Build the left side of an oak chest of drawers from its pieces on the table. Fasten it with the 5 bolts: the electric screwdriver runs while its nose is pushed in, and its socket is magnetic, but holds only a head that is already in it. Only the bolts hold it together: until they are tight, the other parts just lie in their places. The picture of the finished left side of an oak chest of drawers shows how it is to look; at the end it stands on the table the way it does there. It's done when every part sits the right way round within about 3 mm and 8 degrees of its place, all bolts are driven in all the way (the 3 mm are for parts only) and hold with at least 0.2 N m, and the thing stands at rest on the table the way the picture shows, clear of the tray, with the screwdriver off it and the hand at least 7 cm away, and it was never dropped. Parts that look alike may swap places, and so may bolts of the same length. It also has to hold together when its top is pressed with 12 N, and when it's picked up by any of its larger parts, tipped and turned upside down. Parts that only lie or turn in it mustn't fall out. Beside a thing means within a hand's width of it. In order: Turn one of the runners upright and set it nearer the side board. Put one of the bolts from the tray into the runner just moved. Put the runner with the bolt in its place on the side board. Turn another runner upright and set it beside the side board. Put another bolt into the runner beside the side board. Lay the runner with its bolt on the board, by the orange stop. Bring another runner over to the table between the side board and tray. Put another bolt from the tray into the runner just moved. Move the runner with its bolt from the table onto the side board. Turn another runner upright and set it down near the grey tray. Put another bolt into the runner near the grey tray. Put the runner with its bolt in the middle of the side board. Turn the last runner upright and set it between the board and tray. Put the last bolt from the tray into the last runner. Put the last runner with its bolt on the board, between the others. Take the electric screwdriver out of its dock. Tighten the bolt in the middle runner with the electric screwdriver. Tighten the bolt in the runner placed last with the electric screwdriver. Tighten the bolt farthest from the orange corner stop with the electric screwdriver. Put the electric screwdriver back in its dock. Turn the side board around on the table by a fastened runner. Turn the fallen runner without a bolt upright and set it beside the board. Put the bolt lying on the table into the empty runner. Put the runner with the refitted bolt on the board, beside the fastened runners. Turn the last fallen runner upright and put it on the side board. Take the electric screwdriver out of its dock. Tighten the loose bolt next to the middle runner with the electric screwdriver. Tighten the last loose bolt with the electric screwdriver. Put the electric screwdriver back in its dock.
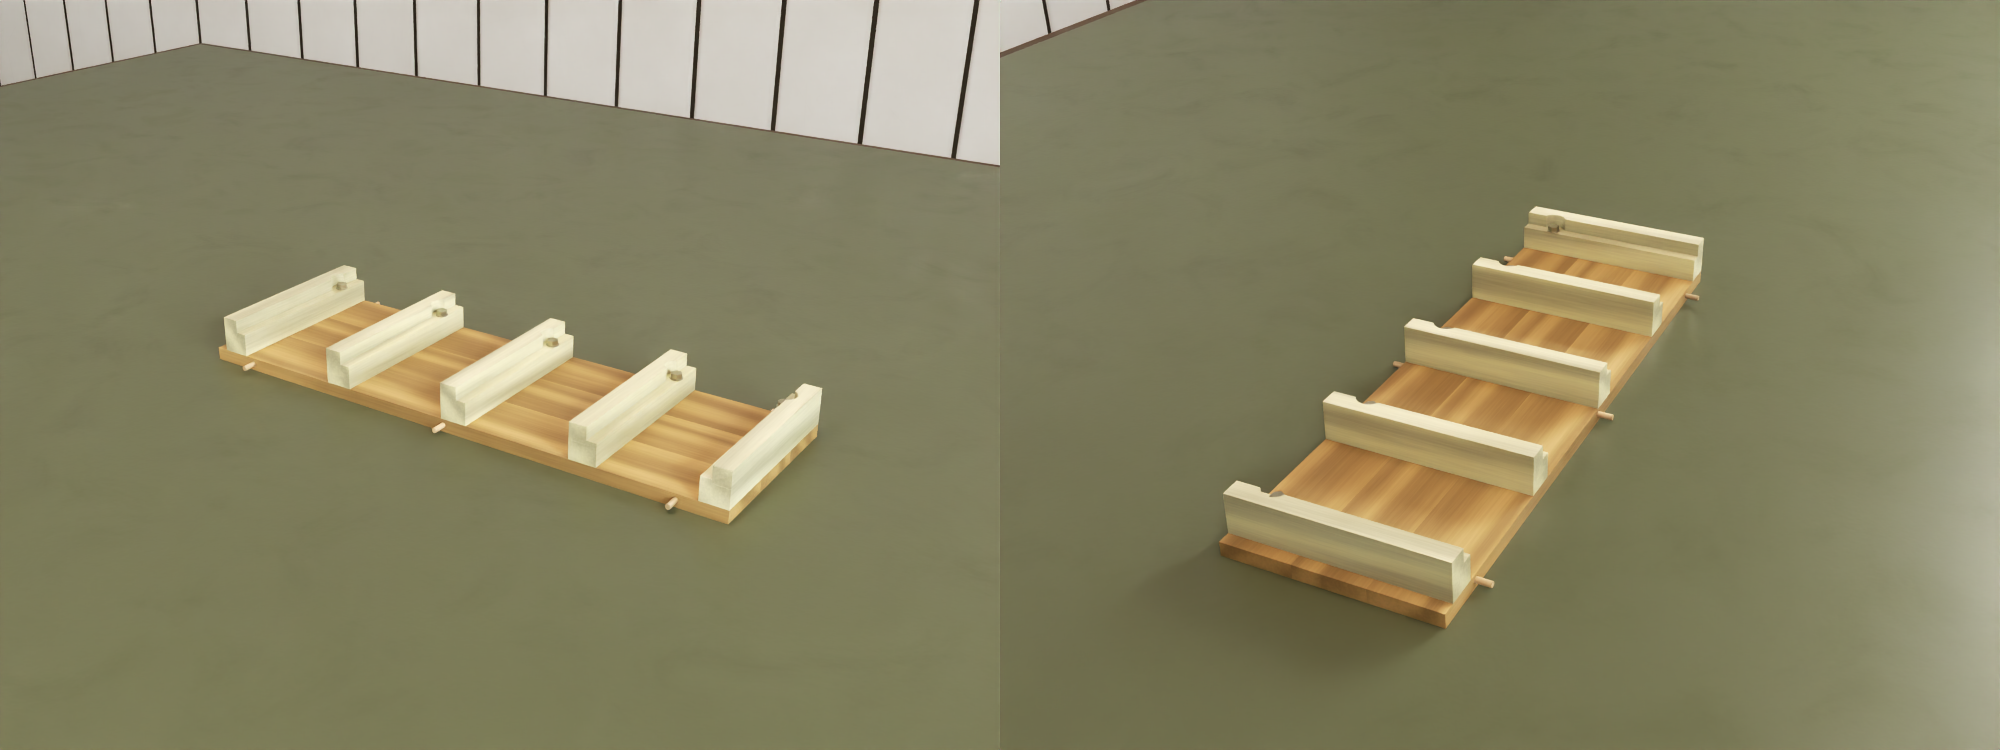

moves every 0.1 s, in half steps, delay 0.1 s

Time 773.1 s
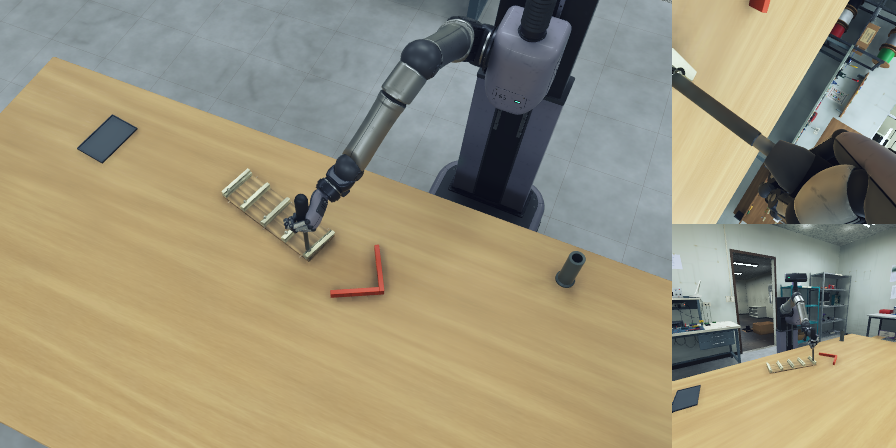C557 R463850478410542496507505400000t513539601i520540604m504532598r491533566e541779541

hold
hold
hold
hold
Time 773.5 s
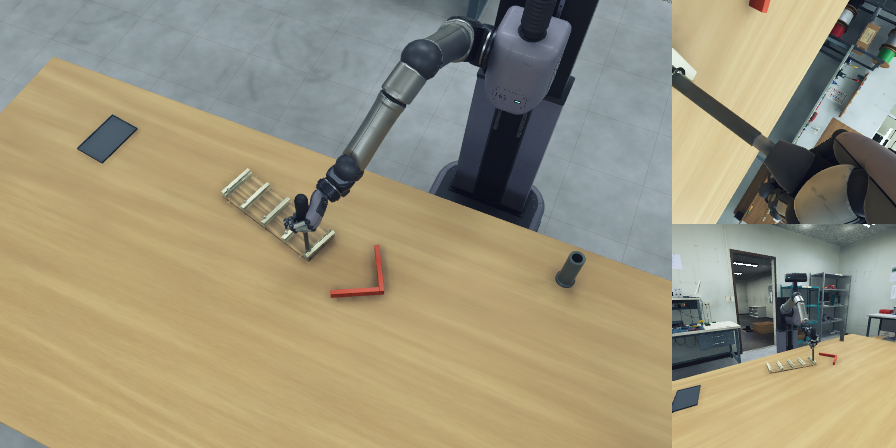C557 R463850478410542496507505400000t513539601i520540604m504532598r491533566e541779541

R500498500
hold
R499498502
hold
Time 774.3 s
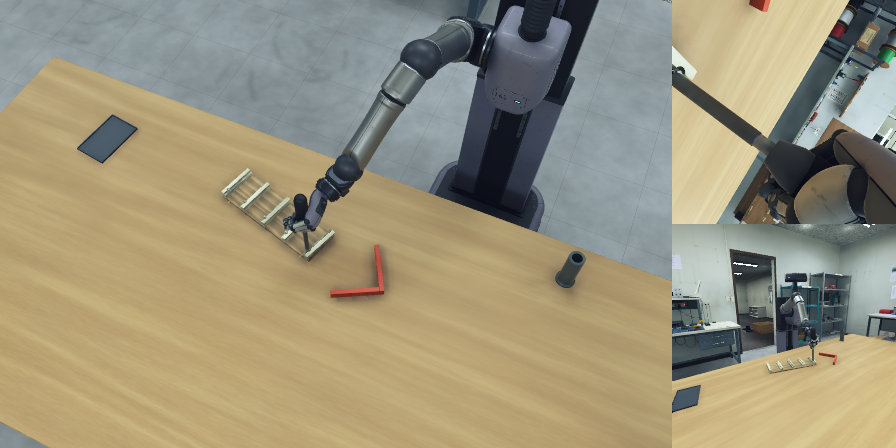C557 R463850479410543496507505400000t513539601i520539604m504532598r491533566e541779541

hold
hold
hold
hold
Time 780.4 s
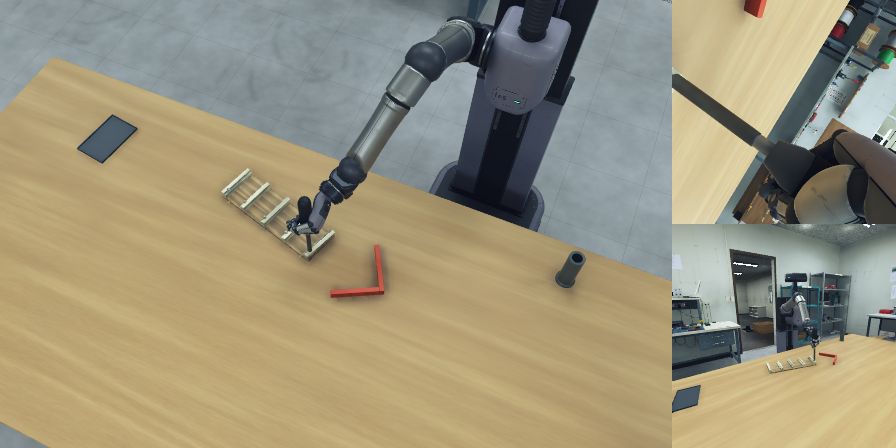C557 R465849477409542496507505400000t513539601i520539604m504532598r491533566e544779539

hold
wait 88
R507488500500498500500
R511476498500494500500
R525462496500490500500
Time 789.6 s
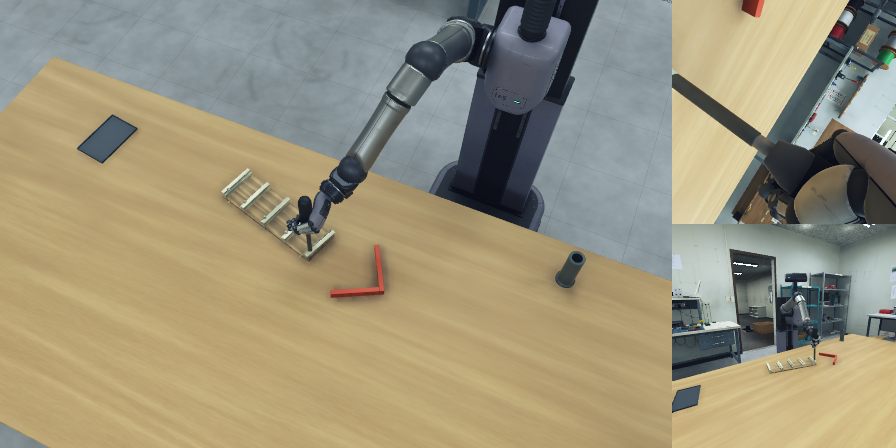C557 R465848476409542495508505400000t513539601i520539604m504532598r491533566e544778540

R545454494500484500500
R570454490500478500500
R593460482500470500500
R608468479500466500500e512452534
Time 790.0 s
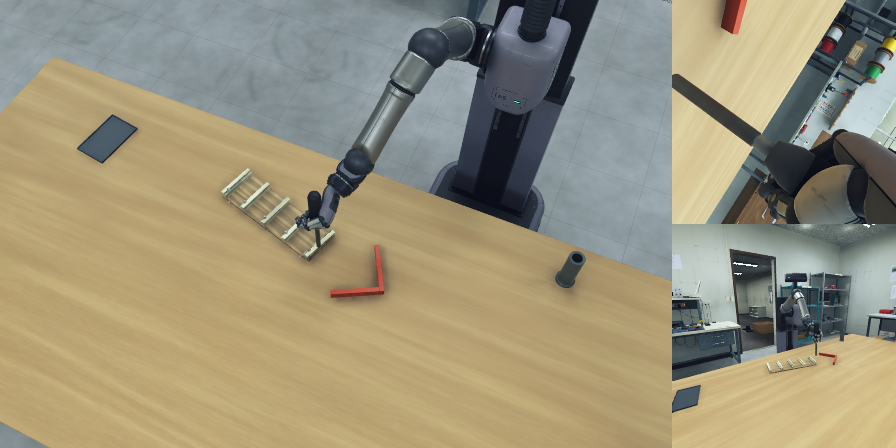C557 R475841474410541485519506402000t513539601i520539604m504532598r491533566e546770544

R618476473500464500500
R615484473500466500500
R605492476500468500500
R593498479500472500500
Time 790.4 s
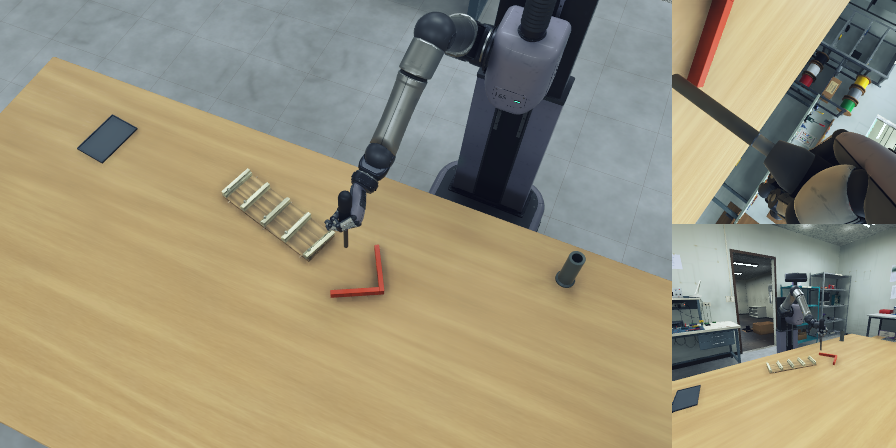C557 R493839469415541468537506407000t513539601i520539604m504532598r491533566e549765548

R579502481500474500500e499492512
R565506486500478500500
R549510492500480500500
R534510495500486500500
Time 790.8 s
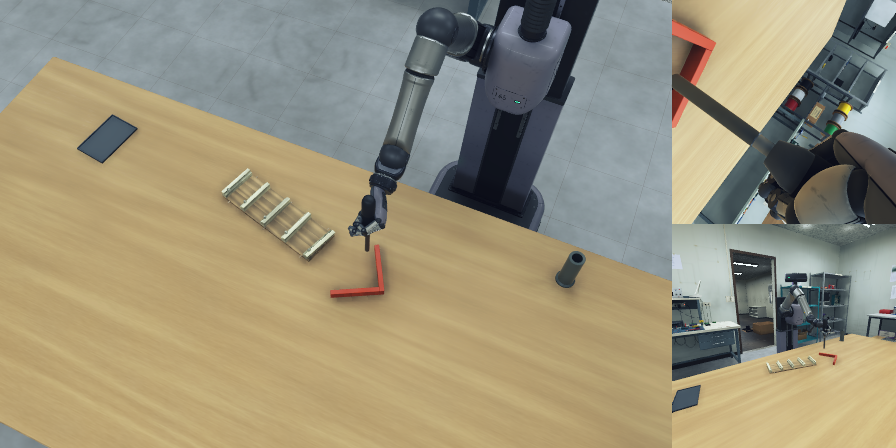C557 R504840466419540457549506413000t513539601i520539604m504532598r491533566e549764549

R520506497
hold
R507498500501498498500
hold
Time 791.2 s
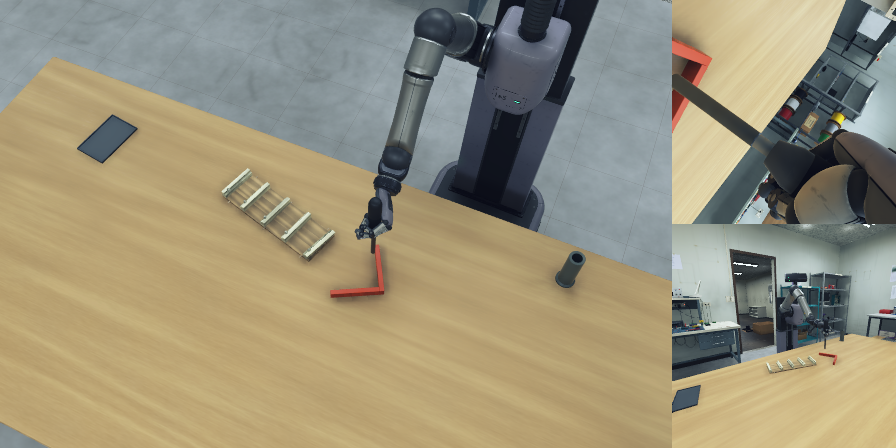C557 R506841465421540454552506415000t513539601i520539604m504532598r491533566e548764549

hold
hold
R502496501 B500498500
B500490500
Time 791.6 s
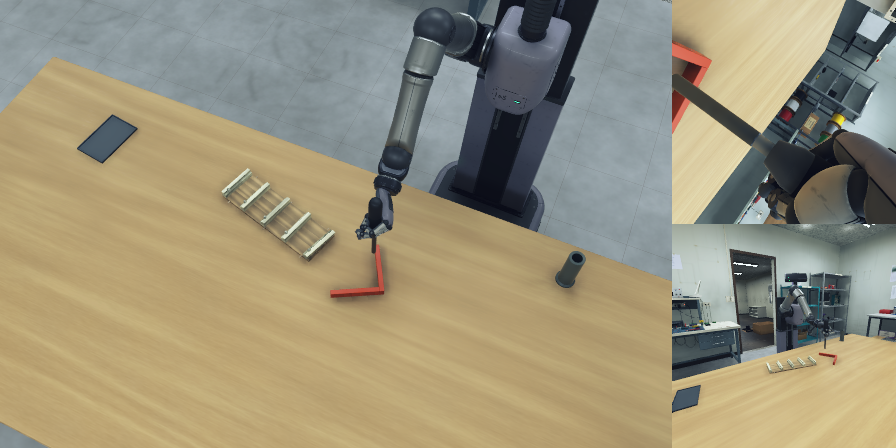C557 R506841466421541454553506415000t513539601i520539604m504532598r491533566e548764549

R500496503500500500500 B501478500
R496498505 B501465500
B501454500
B501445500
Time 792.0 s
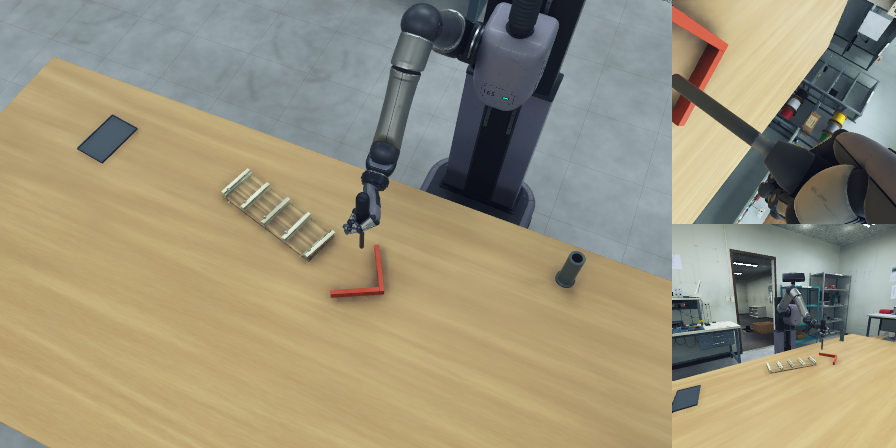C557 R494841471421540454553506415000t513539601i520539604m504532598r491533566e535764555

B502439500
B502437501
B502438501
B501441500
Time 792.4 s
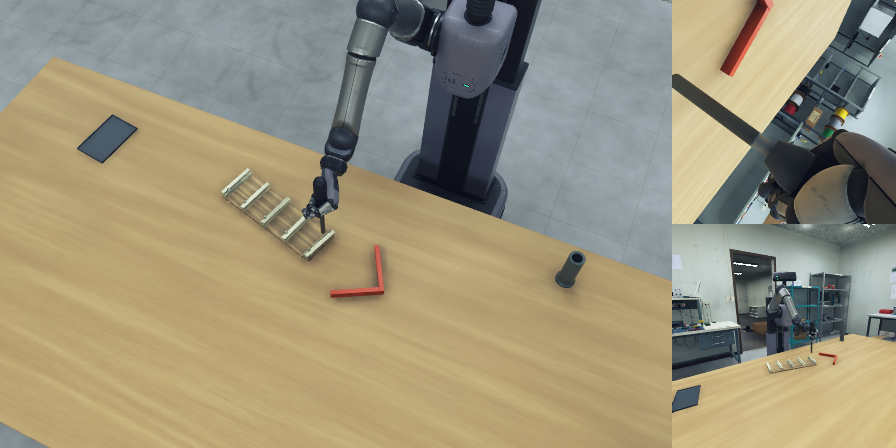C557 R469841482421541454553506415000t513539601i520539604m504532598r491533566e511764566

B501447500
B501456500
B501467500
B500480500
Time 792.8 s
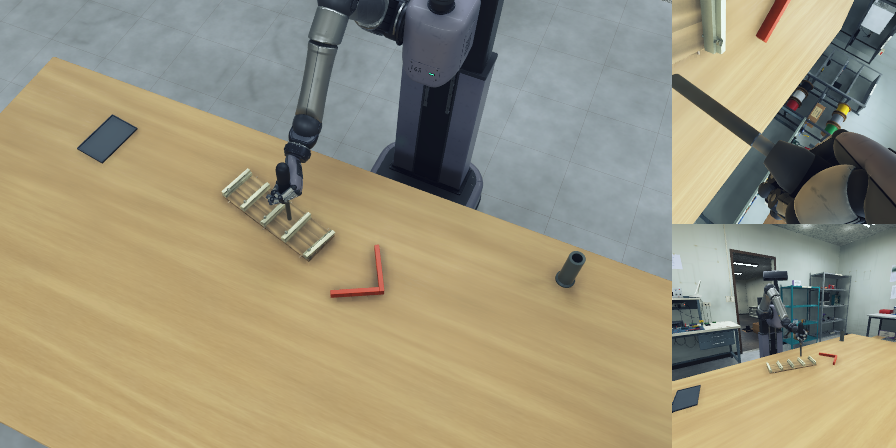C557 R451841491421541454553506415000t513539601i520539604m504532598r491533566e493764574

B500492500
hold
hold
hold
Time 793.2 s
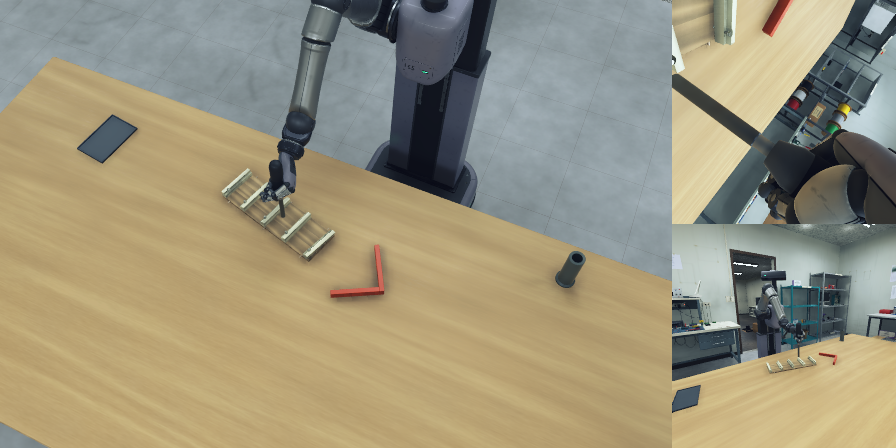C557 R450841491421540454553506415000t513539601i520539604m504532598r491533566e492764575

hold
hold
hold
hold
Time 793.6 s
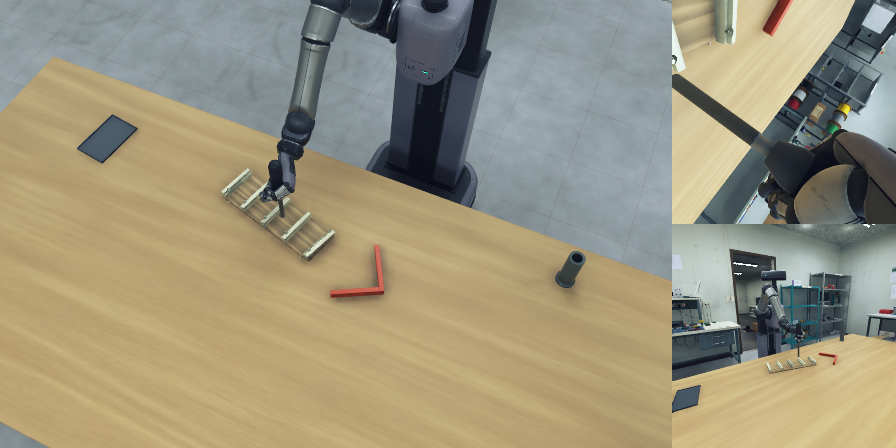C557 R449841492421541454553506415000t513539601i520539604m504532598r491533566e491764575

hold
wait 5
R503500502
R503512502
R502522504
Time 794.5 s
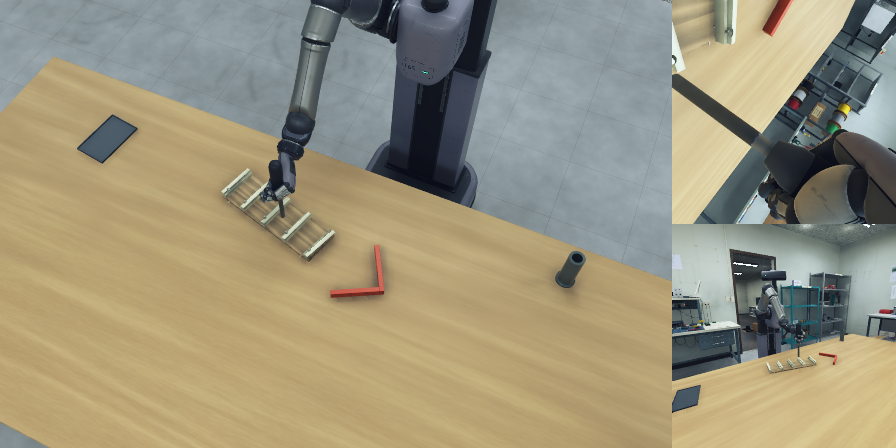C557 R450842492421541454553506415000t513539601i520539604m504532598r491533566e491765575

R500528503
R500526503
hold
hold
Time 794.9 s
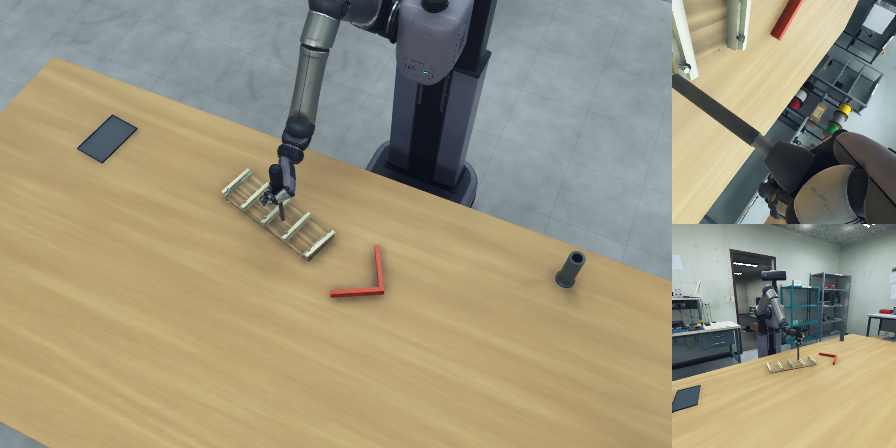C557 R449846492421541454553506415000t513539601i520539604m504532598r491533566e490767573

hold
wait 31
R503498500
R506500492
R509502482
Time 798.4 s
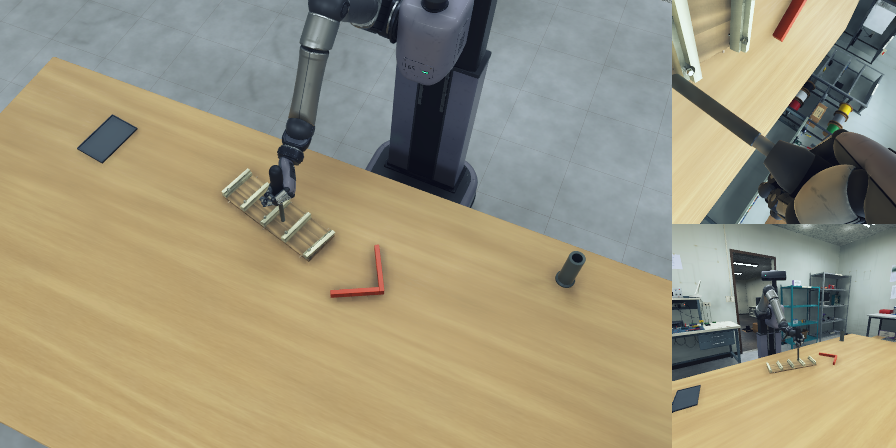C557 R449847492421541454553506415000t513539601i520539604m504532598r491533566e490768573

R512502471499500502500
R511504468
R510504473
R509506482
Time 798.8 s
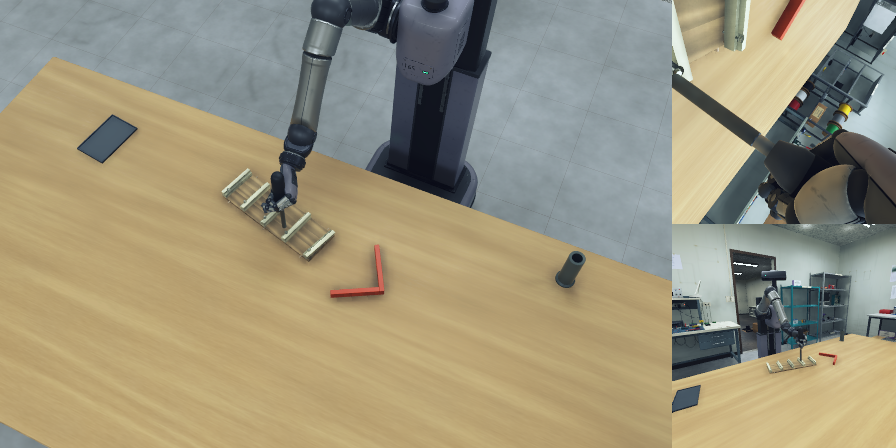C557 R451848487421540454553506415000t513539601i520539604m504532598r491533566e492770569

hold
hold
hold
hold
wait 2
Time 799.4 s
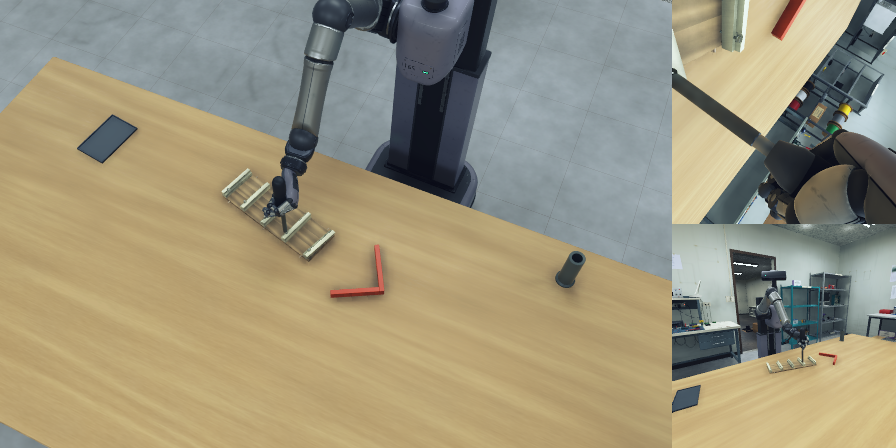C557 R451849486421540454553506415000t513539601i520539604m504532598r491533566e492771568

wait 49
R503500500
hold
R503502500
R503502502
R502502501
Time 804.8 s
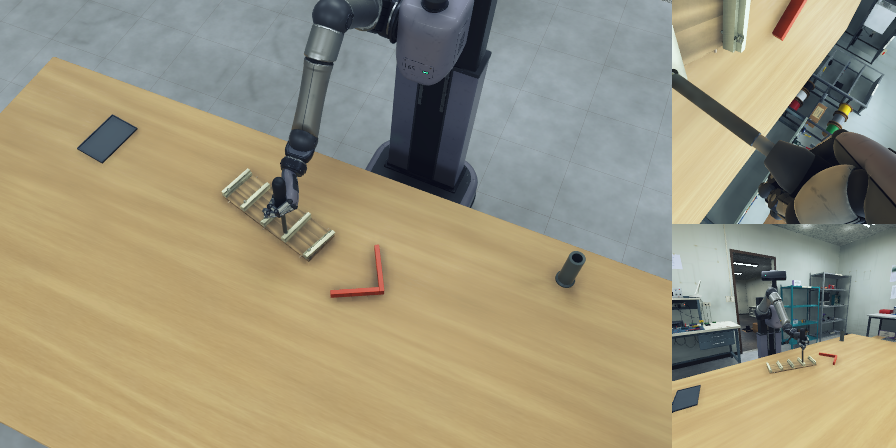C557 R451849485421540454553506415000t513539601i520539604m504532598r491533566e492772568

R502504501
R503506500
R503508500
R501510498
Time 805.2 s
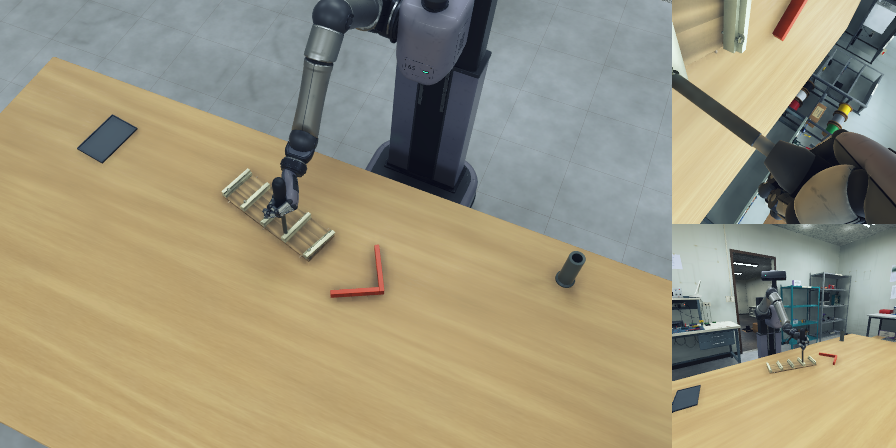C557 R451850485421540453553506415000t513539601i520539604m504532598r491533566e492772568

R501510498
R503510500
hold
hold
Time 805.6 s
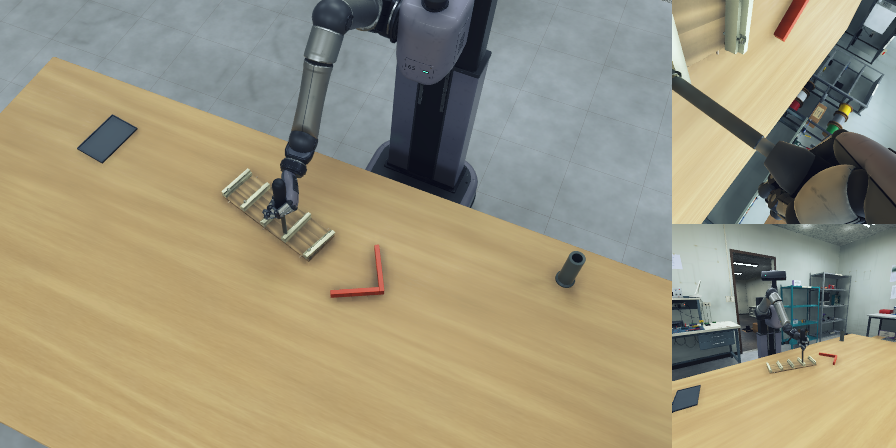C557 R451850485421540453553506415000t513539601i520539604m504532598r491533566e492773567

hold
hold
hold
hold
hold
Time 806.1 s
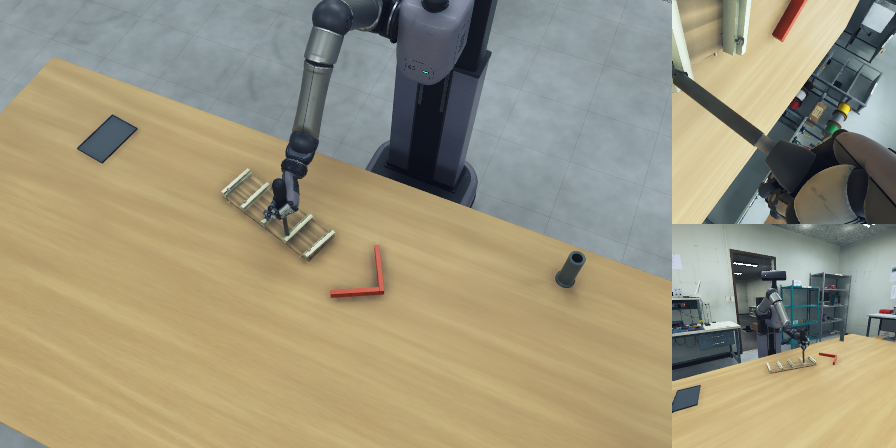C557 R451850485421540453553505415000t513539601i520539604m504532598r491533566e492773567

hold
hold
hold
hold
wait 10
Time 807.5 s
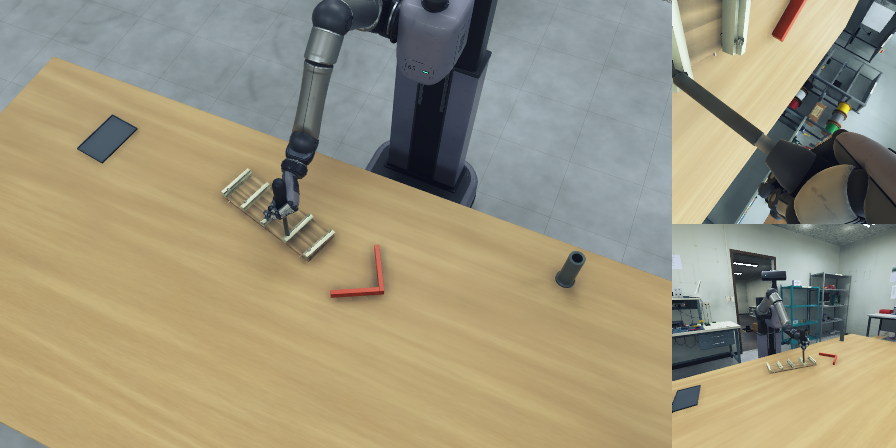C557 R451850485421540453553504415000t513540601i520539604m504532598r491533566e492773567

R499504504
hold
R498502506
R498500506
R498498506
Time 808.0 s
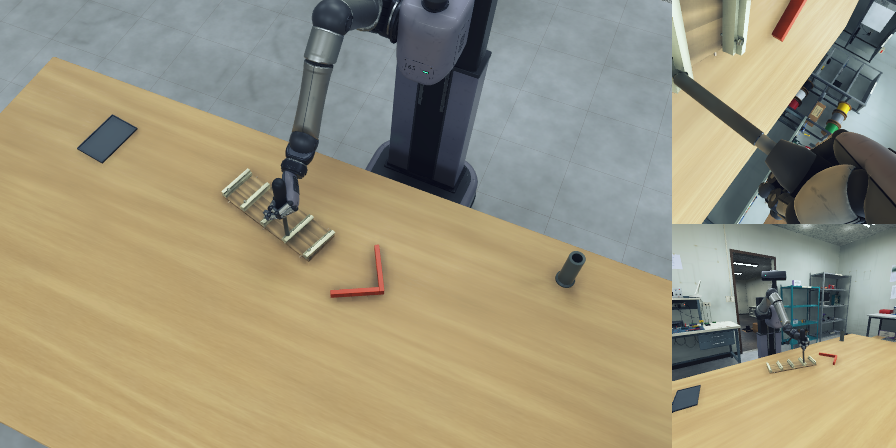C557 R451850485421540453553504415000t513540601i520539604m504532598r491533566e492773567

hold
hold
hold
hold
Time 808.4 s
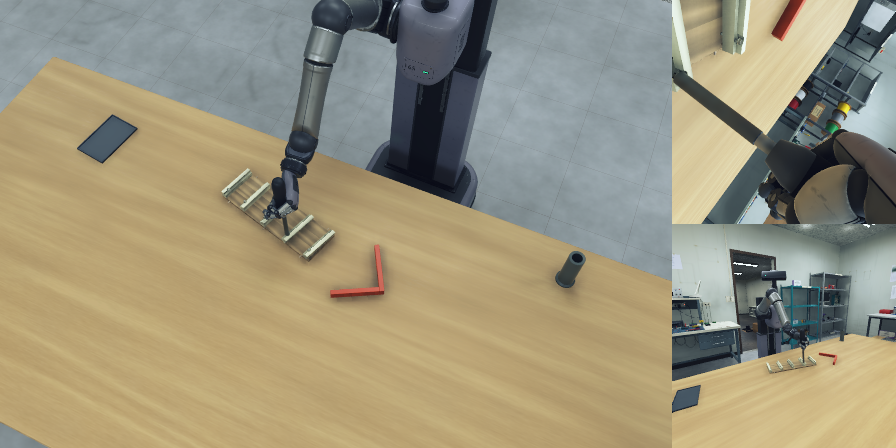C557 R451850485421540453553504415000t513540601i520539604m504532598r491533566e492772568

hold
hold
hold
hold
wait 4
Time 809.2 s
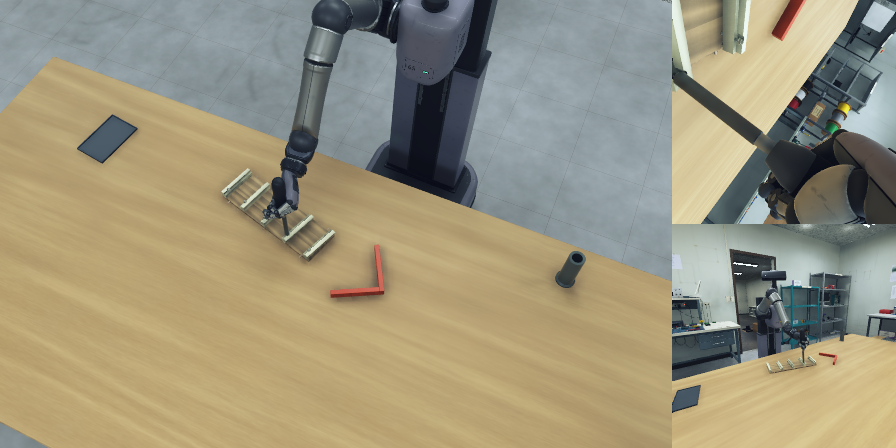C557 R451850485421540453553505415000t513540601i520539604m504532598r491533566e492772568

hold
hold
hold
hold
hold
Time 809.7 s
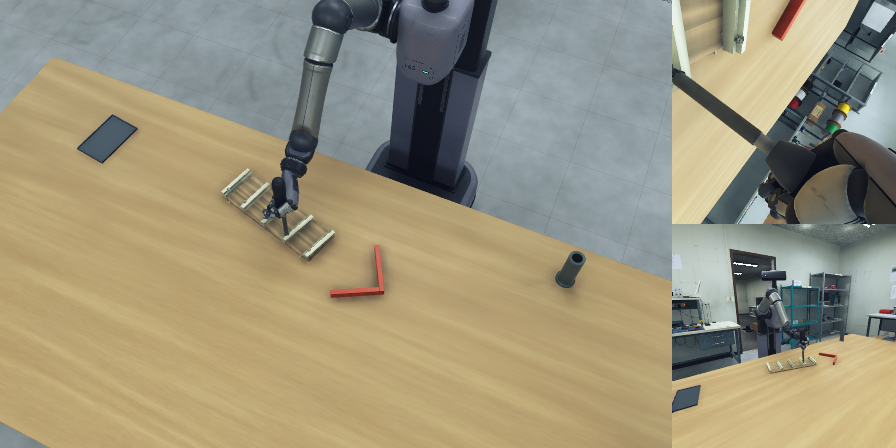C557 R451850485421540453553505415000t513540601i520539604m504532598r491533566e492772568

hold
hold
R498502506
hold
hold
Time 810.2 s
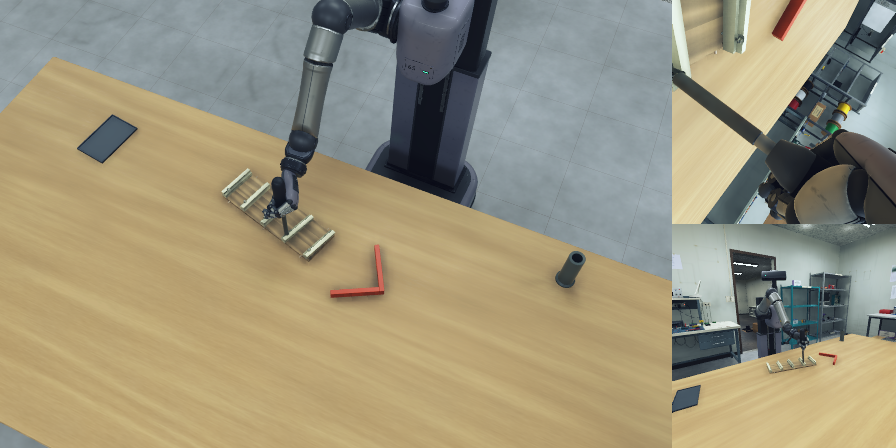C557 R451850485421540453553505415000t513540601i520539604m504532598r491533566e492772568

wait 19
R499504504
R498502506
hold
hold
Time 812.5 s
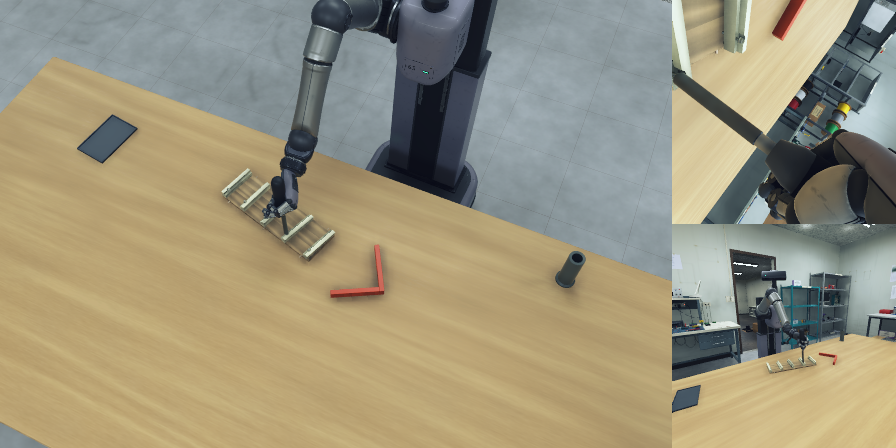C557 R451850486421540453553505415000t513540601i520539604m504532598r491533566e491772568

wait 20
R502500504
R503498502
R503496502
R506492499
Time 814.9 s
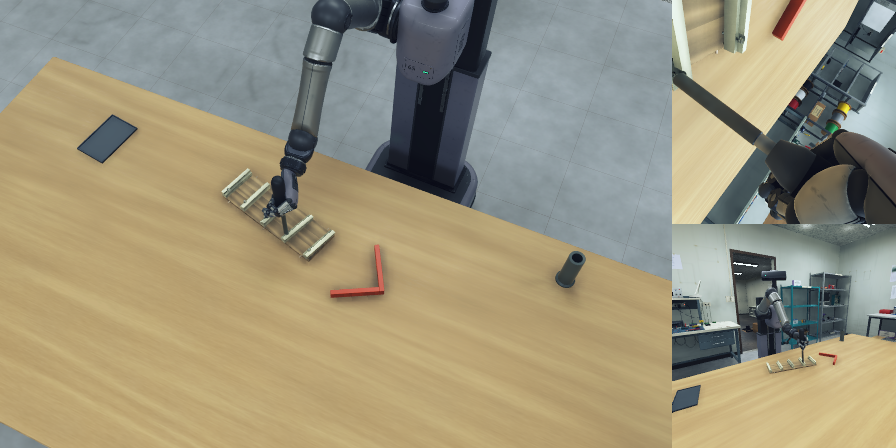C557 R451850486421540453553505415000t513540601i520539604m504532598r491533566e492772568

R507490498
R514490491
R522492484
R523494482
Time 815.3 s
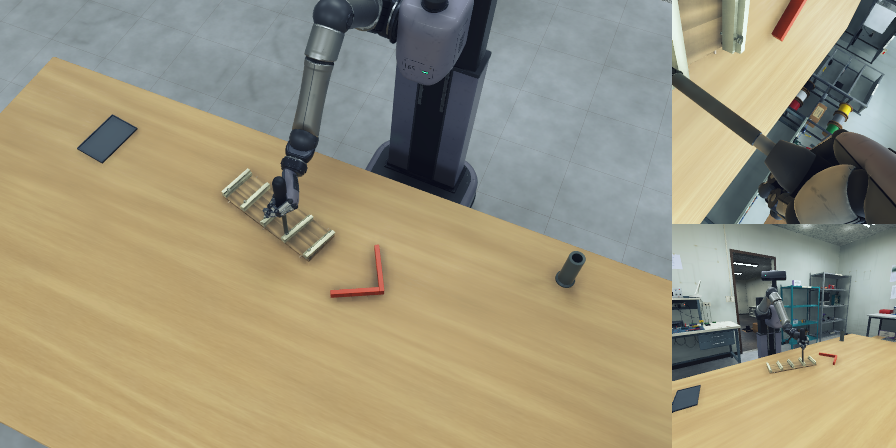C557 R452849485421540454553506415000t513539601i520539604m504532598r491533566e494771568

R518496489
hold
hold
hold
